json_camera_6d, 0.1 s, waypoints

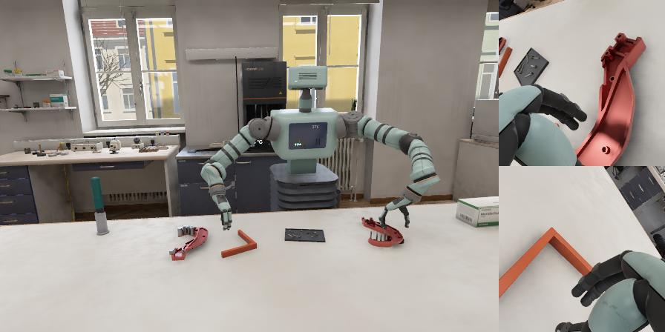R -90 221 1097, -1 98 21, 37 20 -91, 29, tips 12 19 104, 18 60 105, 3 61 105. L 536 217 1078, 14 97 18, 94 -8 -33, 60, tips 12 -3 104, 18 -76 106, 3 -76 105. Base. Camera 515, -3 -97 -22
{"right": {"position": [-0.090, 0.221, 1.097], "rotation": [0.929, -0.071, 0.363, 0.370, 0.196, -0.908], "gripper": 0.029, "thumb": [0.012, 0.019, 0.104], "index": [0.018, 0.060, 0.105], "middle": [0.003, 0.061, 0.105]}, "left": {"position": [0.536, 0.217, 1.078], "rotation": [0.307, -0.219, 0.926, 0.941, -0.076, -0.330], "gripper": 0.060, "thumb": [0.012, -0.003, 0.104], "index": [0.018, -0.076, 0.106], "middle": [0.003, -0.076, 0.105]}, "base": [0.000, 0.000, 0.000]}

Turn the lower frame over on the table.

{"right": {"position": [-0.090, 0.220, 1.097], "rotation": [0.929, -0.074, 0.364, 0.371, 0.196, -0.908], "gripper": 0.029, "thumb": [0.013, 0.018, 0.104], "index": [0.018, 0.060, 0.105], "middle": [0.003, 0.061, 0.105]}, "left": {"position": [0.559, 0.171, 1.072], "rotation": [0.299, -0.222, 0.928, 0.943, -0.078, -0.323], "gripper": 0.061, "thumb": [0.012, -0.003, 0.104], "index": [0.018, -0.076, 0.106], "middle": [0.003, -0.076, 0.105]}, "base": [0.000, 0.000, 0.000]}
